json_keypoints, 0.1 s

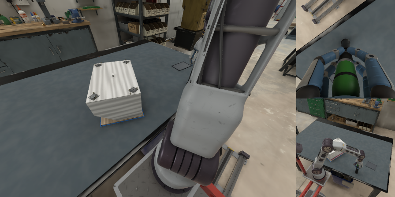R 553 -451 142, 0 0 -100, 49 87 0, 5, tips 20 -10 145, 18 11 145, -18 12 145, -18 -12 145. Base. Camera 311 138 439, 53 -45 -72, -65 -76 0
{"arm": {"points": [553.0, -450.4, 262.0, 547.4, -461.5, 142.0, 559.5, -439.9, 142.0], "thumb": [19.7, -9.6, 144.8], "index": [18.4, 11.2, 145.2], "middle": [-18.4, 12.0, 145.4], "ring": [-18.4, -12.4, 145.1]}, "base": [0.0, 0.0, 0.000]}

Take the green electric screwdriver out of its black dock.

{"arm": {"points": [553.0, -450.3, 268.0, 548.5, -459.4, 148.0, 558.3, -441.9, 148.0], "thumb": [18.2, 16.3, 128.5], "index": [18.4, -26.7, 119.2], "middle": [-18.4, -26.8, 119.4], "ring": [-18.4, 26.3, 118.8]}, "base": [0.0, -0.2, 0.000]}
